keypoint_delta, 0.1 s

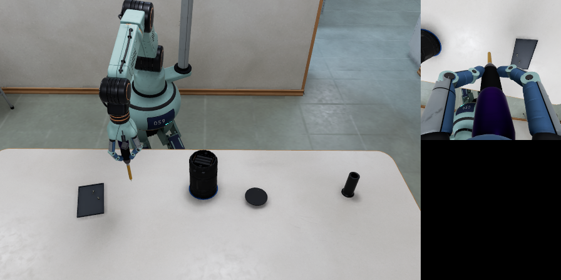R -271 859 890, -2 100 -2, -97 -2 24, 21, tips 0 -19 146, 16 10 146, -15 9 146. Base. Camera 1109, 1 66 75, 100 -1 0

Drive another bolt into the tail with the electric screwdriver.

R538478512508500505498500500t501531480i462475462m534478470 B500500500
